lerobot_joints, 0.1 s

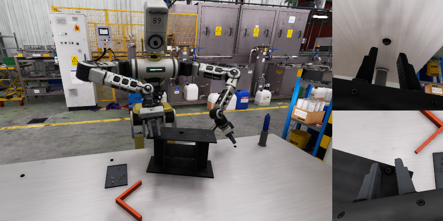R joints 96 30 -110 111 52 -65 -95, 502 -74 206, 57 8 -82, 14 -99 0, 24. L joints 80 61 -124 106 45 -78 -35, 370 423 46, 10 57 -82, -98 18 1, 32. Torso joints 449. Base. Camera 1197 -186 570, -92 21 -34, 22 97 1
{"right_j1.pos": 96.0, "right_j2.pos": 30.4, "right_j3.pos": -109.8, "right_j4.pos": 110.9, "right_j5.pos": 52.2, "right_j6.pos": -65.3, "right_j7.pos": -94.9, "right_grip.pos": 22, "left_j1.pos": 79.7, "left_j2.pos": 60.6, "left_j3.pos": -123.8, "left_j4.pos": 106.1, "left_j5.pos": 44.7, "left_j6.pos": -78.2, "left_j7.pos": -35.1, "left_grip.pos": 30, "t1.pos": 449.2, "forward.pos": 0.0, "left.pos": 0.0, "turn_left.pos": 0.0}

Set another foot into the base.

{"right_j1.pos": 96.0, "right_j2.pos": 30.4, "right_j3.pos": -109.8, "right_j4.pos": 110.9, "right_j5.pos": 52.3, "right_j6.pos": -65.4, "right_j7.pos": -94.9, "right_grip.pos": 22, "left_j1.pos": 79.6, "left_j2.pos": 60.5, "left_j3.pos": -123.8, "left_j4.pos": 105.8, "left_j5.pos": 44.7, "left_j6.pos": -78.0, "left_j7.pos": -35.2, "left_grip.pos": 30, "t1.pos": 449.2, "forward.pos": 0.0, "left.pos": 0.0, "turn_left.pos": 0.0}
